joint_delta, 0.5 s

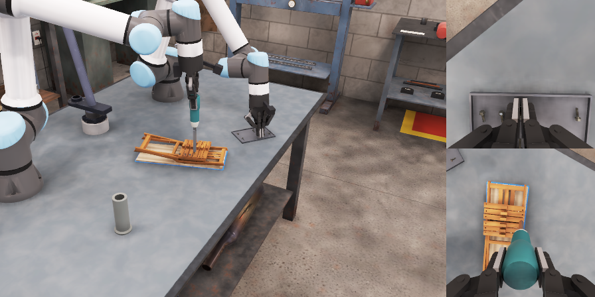R joints 29 6 100 111 90 4, 470 -36 247, 6 4 -100, 43 -90 -1, 34. L joints -1 21 122 152 82 -38, 590 262 30, 16 -13 -98, -61 -80 0, 2. Camera 1077 -1069 772, -38 78 -51, 89 45 3

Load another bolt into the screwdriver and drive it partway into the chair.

R500503504508500500466 L500502501503499500498
